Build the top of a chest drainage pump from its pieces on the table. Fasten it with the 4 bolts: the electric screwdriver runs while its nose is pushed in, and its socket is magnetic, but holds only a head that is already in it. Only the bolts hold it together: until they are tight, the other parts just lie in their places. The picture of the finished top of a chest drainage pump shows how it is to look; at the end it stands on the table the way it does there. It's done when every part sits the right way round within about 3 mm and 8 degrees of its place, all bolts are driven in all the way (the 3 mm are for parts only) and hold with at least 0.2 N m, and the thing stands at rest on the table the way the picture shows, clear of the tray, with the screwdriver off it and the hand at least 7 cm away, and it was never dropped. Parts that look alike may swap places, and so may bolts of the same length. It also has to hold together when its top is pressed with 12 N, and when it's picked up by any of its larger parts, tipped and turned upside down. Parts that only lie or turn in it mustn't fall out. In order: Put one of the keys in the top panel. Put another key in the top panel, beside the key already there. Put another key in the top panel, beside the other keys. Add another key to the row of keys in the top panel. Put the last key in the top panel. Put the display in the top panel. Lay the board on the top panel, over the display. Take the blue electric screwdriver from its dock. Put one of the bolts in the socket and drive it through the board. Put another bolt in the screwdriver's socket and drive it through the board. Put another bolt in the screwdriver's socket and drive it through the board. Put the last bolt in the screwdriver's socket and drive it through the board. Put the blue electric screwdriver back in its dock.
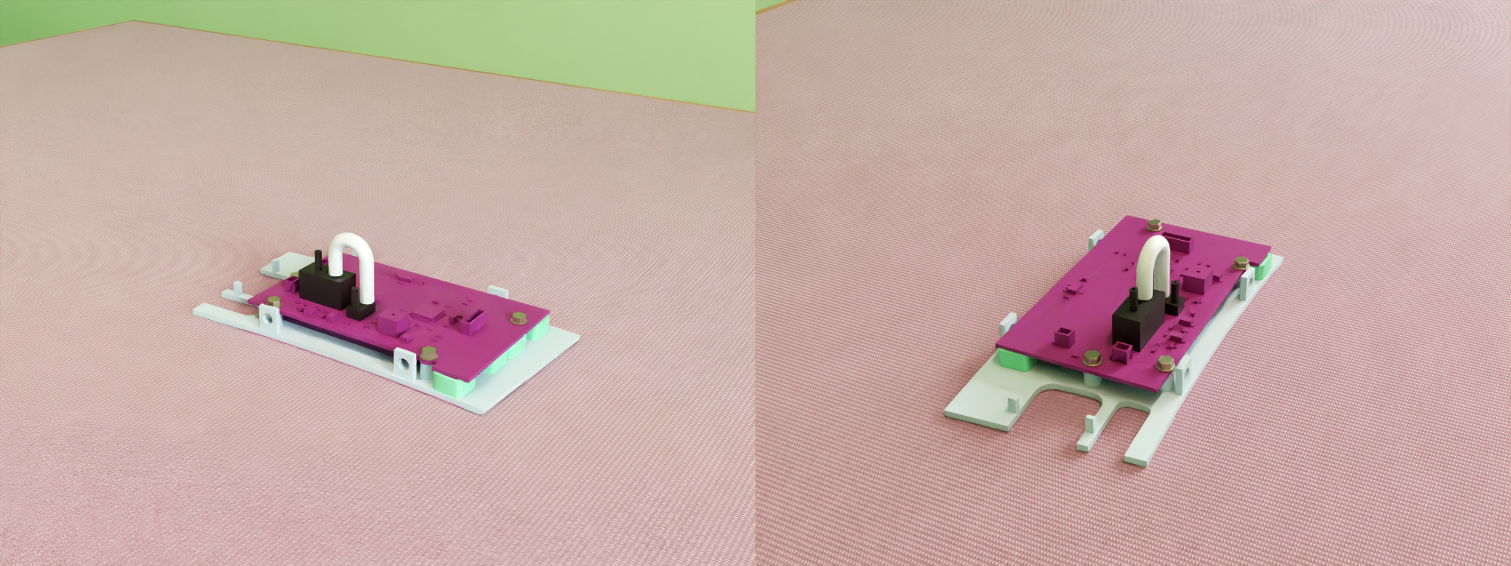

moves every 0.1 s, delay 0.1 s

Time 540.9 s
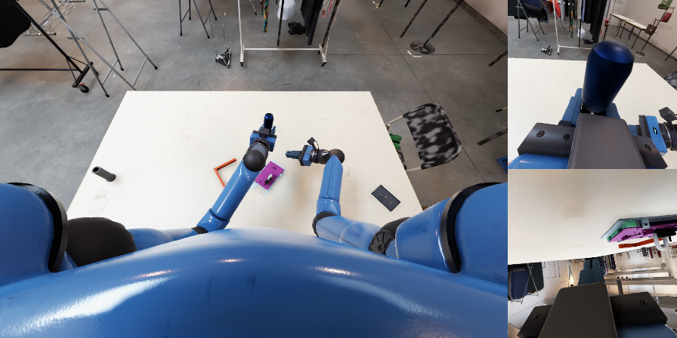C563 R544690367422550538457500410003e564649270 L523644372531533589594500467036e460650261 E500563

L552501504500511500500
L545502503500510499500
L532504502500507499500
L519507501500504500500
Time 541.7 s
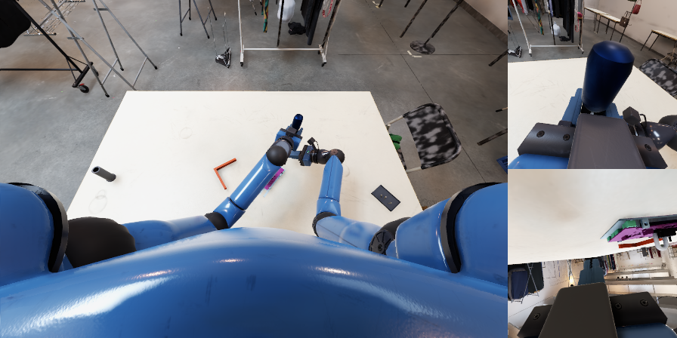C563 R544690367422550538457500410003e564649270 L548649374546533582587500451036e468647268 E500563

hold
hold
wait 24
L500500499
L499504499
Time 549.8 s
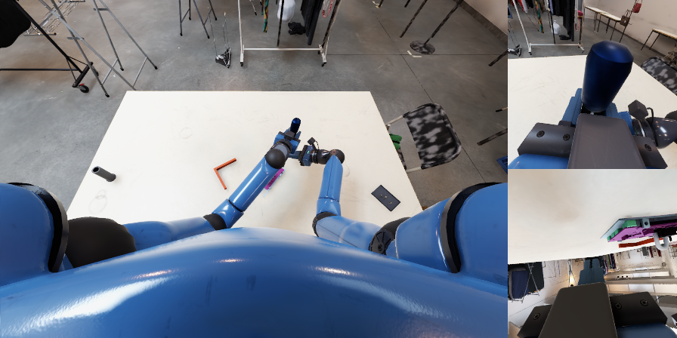C563 R544690367422549538457500410003e564649269 L547654374546533582587500451036e467648267 E500563

hold
L500500499
R502498499 L499498498
R505496497 L499493497500501500500
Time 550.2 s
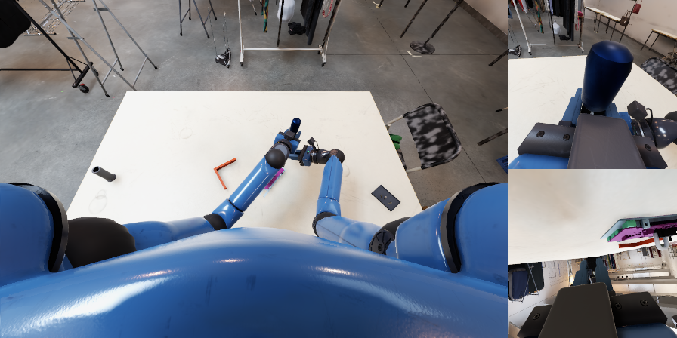C563 R544690367422549538457500410016e564649269 L547653374546533582587499451036e467648267 E500563

R506494494500499500500 L495487492499503501500
R506492491500497499500 L490482482497506503500
R497494487500492499495 L485482470496510503500
R483500482500485498500 L480486460496514503500
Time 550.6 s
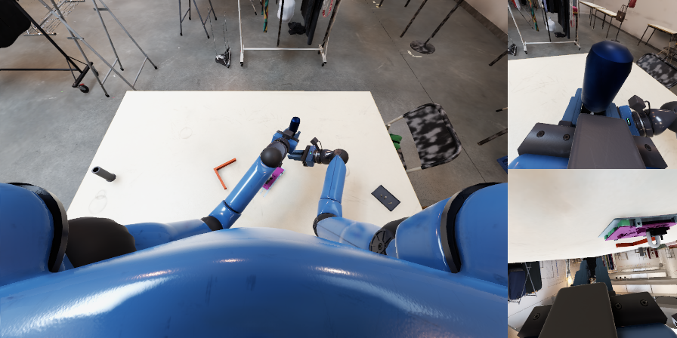C563 R545687363420550533462500407016e564649269 L543647366552538576582500443036e463649264 E500563

R469505479500479498500 L477494454497517502500
R459509477499475498504 L477505453498517500500
R455511477499474498500 L479515454500516499500
R456512477500475498500 L482522454501516497500
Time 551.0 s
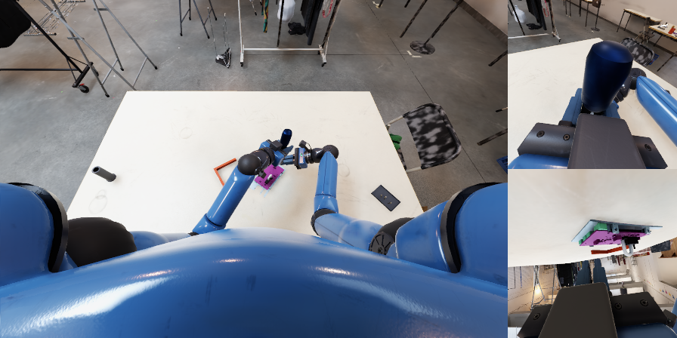C563 R529691353415553503497501400009e562648274 L533649346569541560566499425036e450652249 E500563

R464512480500480499500 L485527459502514496500
R475513485500486499500 L488530466503511496500
R486511491500491500500 L491529476503507497500
R495508497 L495524486502504498500
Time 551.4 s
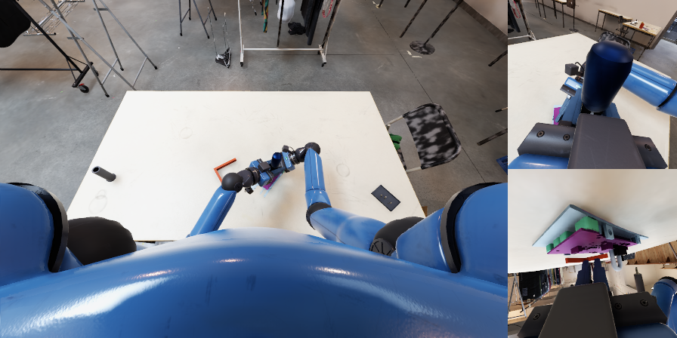C563 R517696346417554483521501402009e559647279 L528661331580534549552500415036e441652234 E500563

R499505500 L497517494
L499511498
L500506499
hold
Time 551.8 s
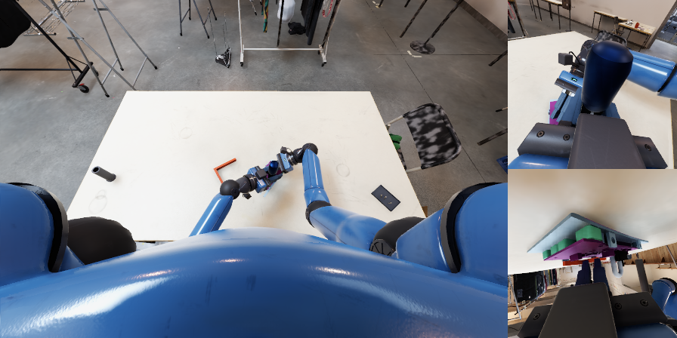C563 R517698346417554482521501402009e558646279 L527667329581533548551500414035e440651232 E500563

hold
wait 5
R500500499
hold
hold
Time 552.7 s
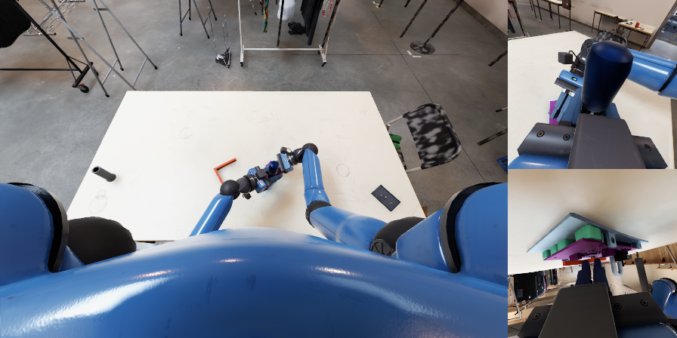C563 R517698346417554483521501402009e558647279 L527667329581533548551500414035e440651232 E500563

hold
hold
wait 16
R500502500 L499500500
R500505500 L499502501
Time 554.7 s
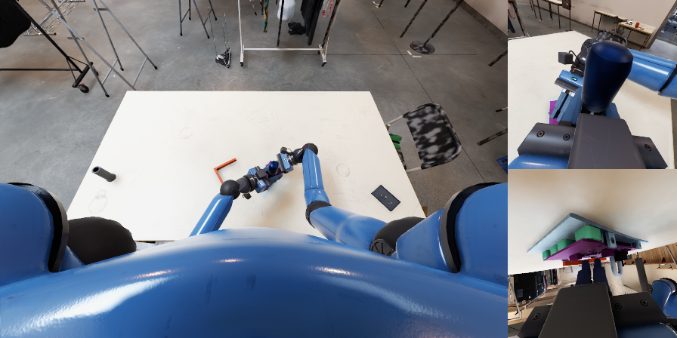C563 R517698346417554482521501402009e558647279 L527667329581533548551500414035e440651232 E500563

R500505500 L500502501
R500504499 L500501500
R500504499 L500502499
R500504499
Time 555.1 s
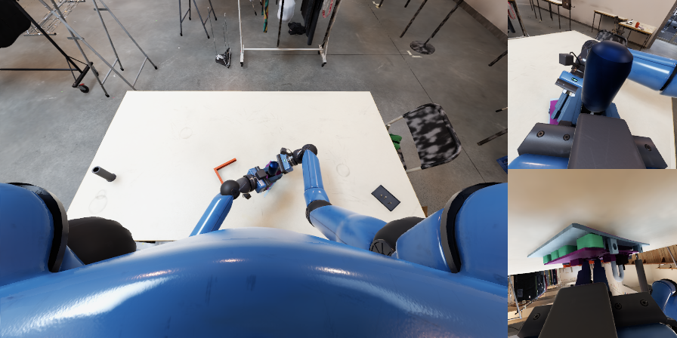C563 R517699346417553483521501402009e559646280 L527669330581533548551500414035e440651232 E500563

R499505499 L500501501
hold
L499500501
L498499500
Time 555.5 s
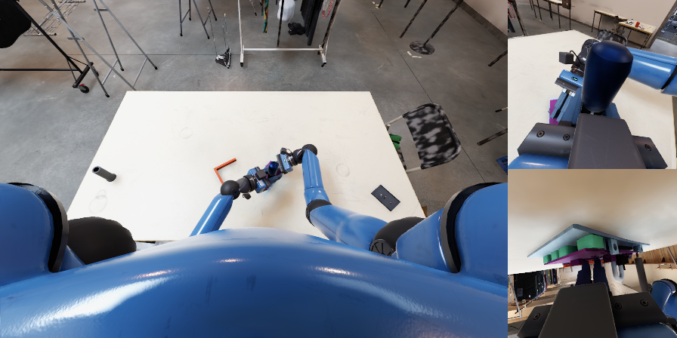C563 R516699347417553483521501402009e558646280 L527669330581533548551500414035e440651233 E500563

L498499499
L500500499
L501500499
L502500500
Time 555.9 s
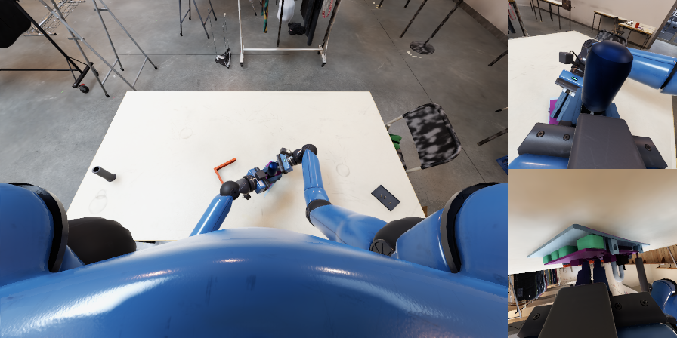C563 R517699347417553483521501402009e559646280 L527669330581533548551500414035e440651232 E500563

hold
L501500502
L500499503
L499499502
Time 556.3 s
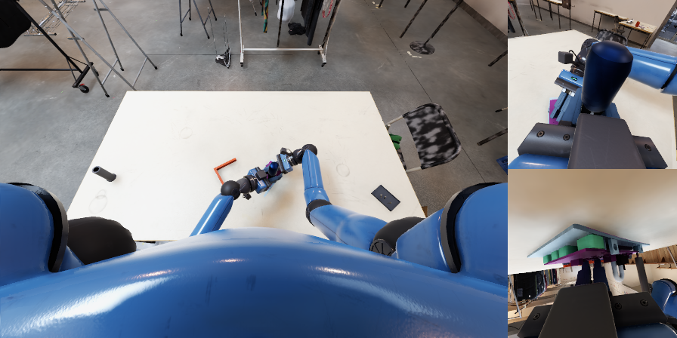C563 R517699347417553483521501402009e559646280 L527669330581534548551500414035e440651233 E500563

L499499501
L499500500
L499501499
hold
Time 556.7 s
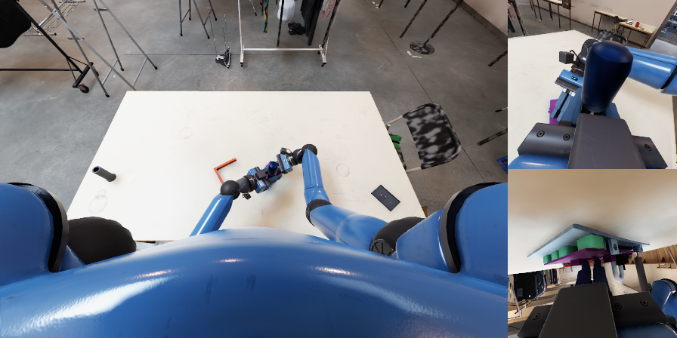C563 R517699347417553483521501402009e559646280 L527669330581533548551500414035e440651232 E500563

hold
L500500501
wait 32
L500500500
L500501500
L501503500
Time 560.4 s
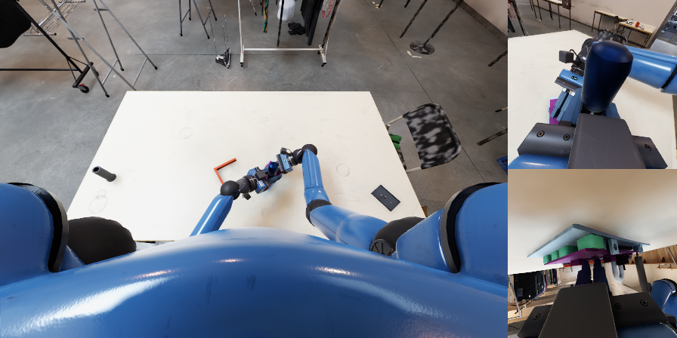C563 R517699347417553483521501402009e559646280 L527670330581533548551500414035e440651232 E500563

L501503501
L500503501
L500503501
L500504501
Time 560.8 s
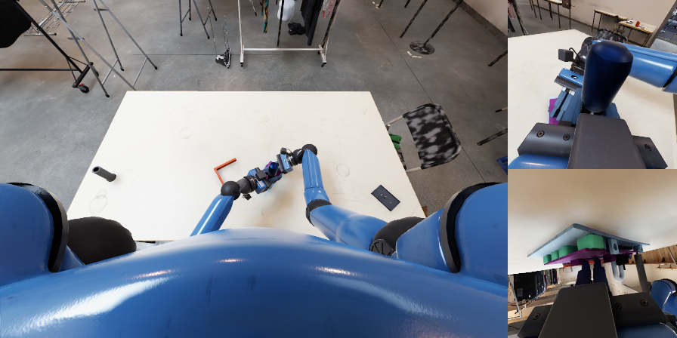C563 R517700347417553483521501402009e559646280 L527671330581533548551500414035e440651233 E500563

hold
L500503501
L500504500
hold
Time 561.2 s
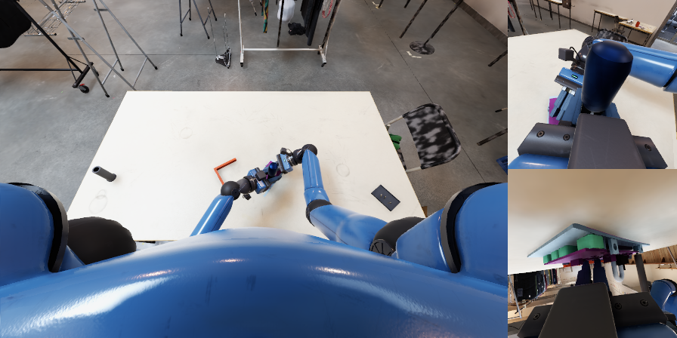C563 R517700347417553483521501402009e559646281 L527671330581533548551500414035e440651233 E500563

hold
hold
hold
hold
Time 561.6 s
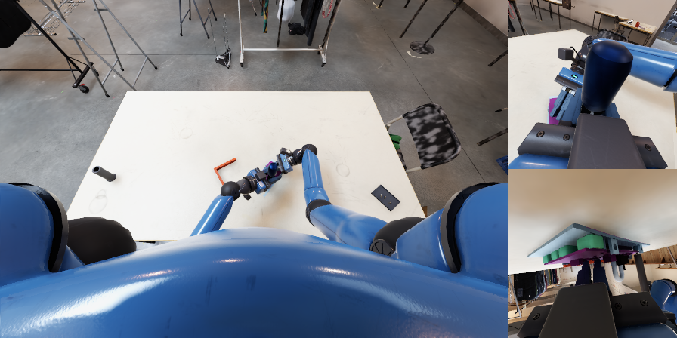C563 R517699347417553483521501402009e559646281 L527671330581533548551500414035e440651233 E500563

L500504500
hold
hold
hold
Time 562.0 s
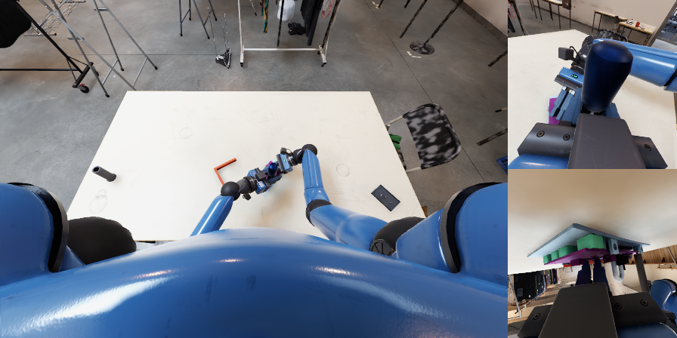C563 R517699347417553483521501402009e559646281 L527671330581533548551500414035e440651233 E500563

L500504500
hold
hold
L500504500
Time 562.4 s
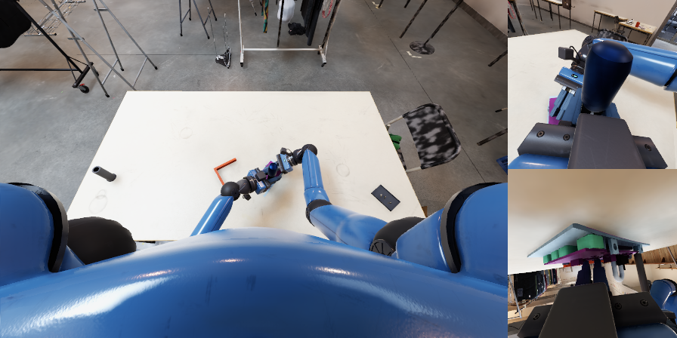C563 R517699347417553483521501402009e559646281 L527672330581533548551500414035e440651233 E500563

hold
L500505501
hold
hold
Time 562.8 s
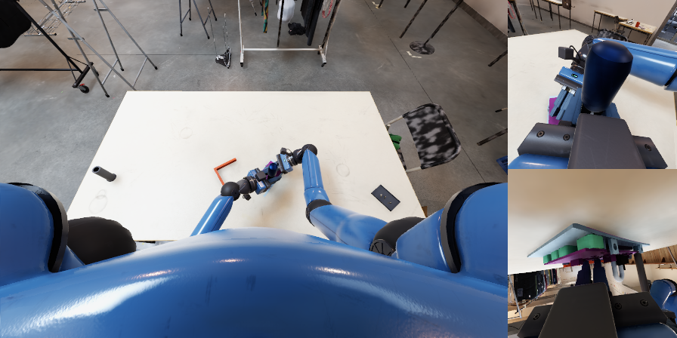C563 R517699347417553483521501402009e559646281 L527672330581533548551500414035e440651233 E500563

L500504500
hold
hold
hold
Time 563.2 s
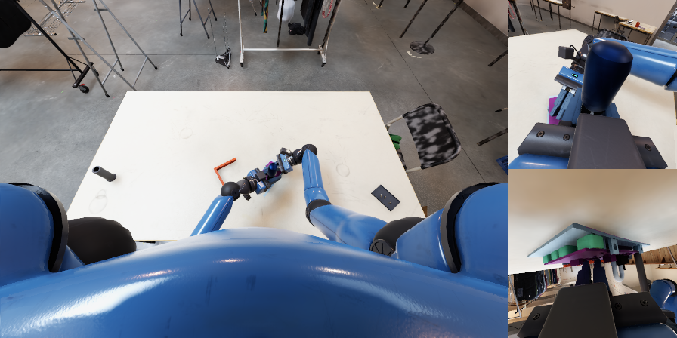C563 R517699347417553483521501402009e559646281 L527672330581533548551500414035e440651233 E500563

hold
hold
hold
hold
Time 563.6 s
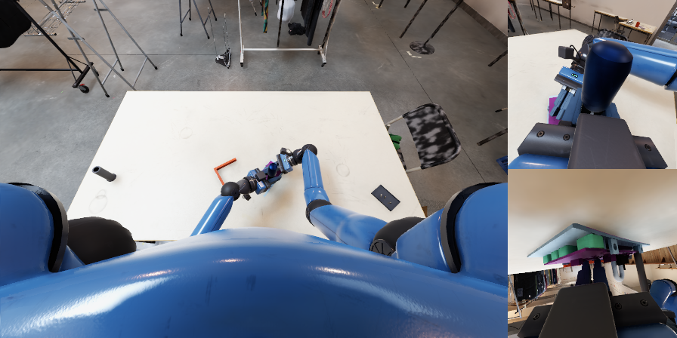C563 R517699347417553483521501402009e559646281 L527672330581533548551500414035e440651233 E500563

hold
hold
hold
hold
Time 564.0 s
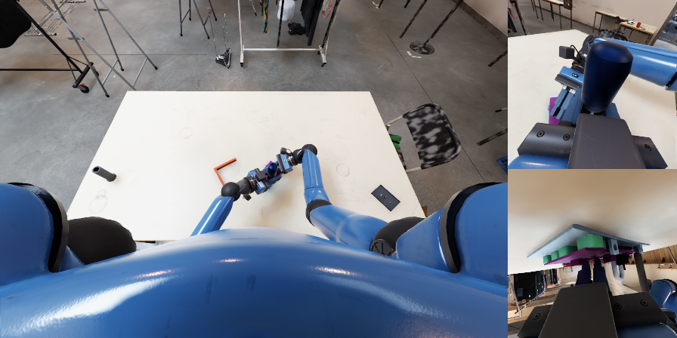C563 R517699347417553483521501402009e559646281 L527672330581533549551500414035e440651233 E500563

hold
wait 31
L500503500
L500500501
L500498501
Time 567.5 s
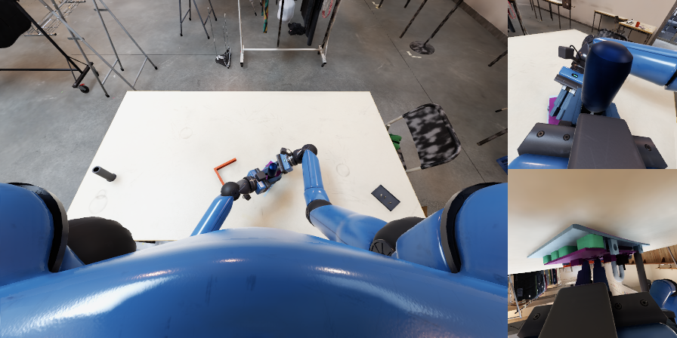C563 R517699347417553483521501402009e559646281 L527672330581533548551500414035e440651233 E500563

L500497500
L501495500
L500492500
L500490500
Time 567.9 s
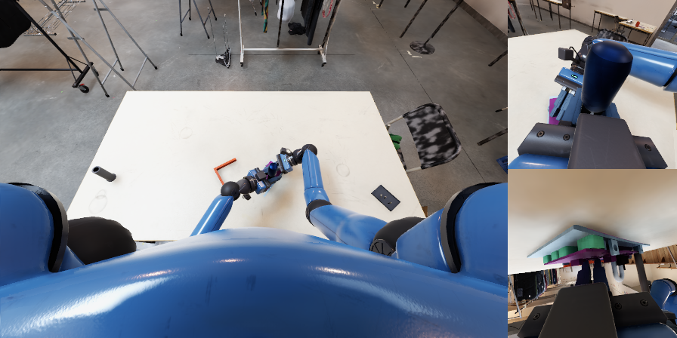C563 R517699347417553482521501402009e559646280 L527670330581534548551500414035e440651232 E500563

L500491501
L501492501
L500496501
hold
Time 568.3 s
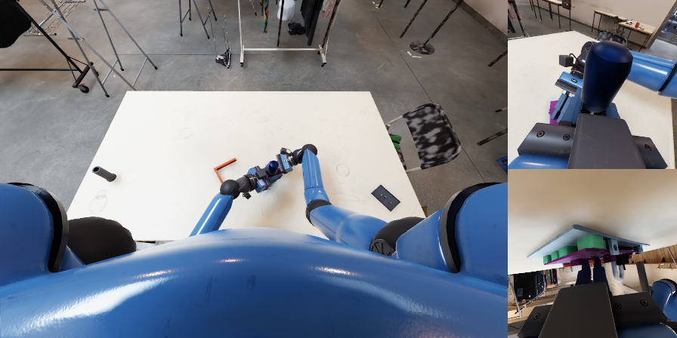C563 R516699347417553483521501402009e559646280 L527667330581533548551500414035e440651233 E500563

hold
hold
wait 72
R500502498 L500497500
R500499498 L500495500
